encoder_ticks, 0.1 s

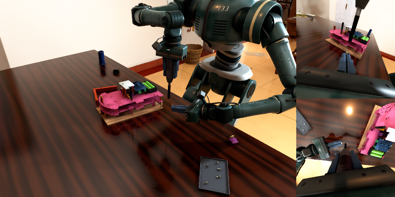R joints 91 1 -83 80 -91 97 59, 435 77 244, 0 0 -100, 34 -94 0, 31. L joints 8 44 -31 101 -62 40 -84, 429 110 93, 33 -92 -23, -94 -34 -1, 2. Torso joints 394. Base. Camera 1031 685 634, -53 -67 -51, -78 62 0
3079,2055,1106,2959,1014,3151,2723,31,2134,2552,1695,3202,1345,2503,1093,2,394,0,0,2048

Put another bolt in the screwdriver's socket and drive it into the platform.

3080,2055,1107,2960,1014,3152,2724,0,2160,2537,1668,3205,1323,2485,1126,0,394,0,0,2048
